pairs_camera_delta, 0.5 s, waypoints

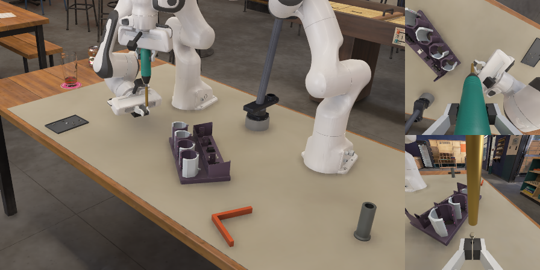R -219 -86 1812, 56 57 -59, -81 24 -54, 2. L -202 -278 1697, -4 89 46, -92 -20 32, 36. Camera 888, 4 -89 -46

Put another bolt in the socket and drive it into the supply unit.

R: position x=+3 y=+3 z=-2 rotation rx=+0.1 ry=+0.1 rz=+0.1 grip=-2 | L: position x=+0 y=+0 z=+0 rotation rx=+0.0 ry=+0.0 rz=+0.1 grip=-10
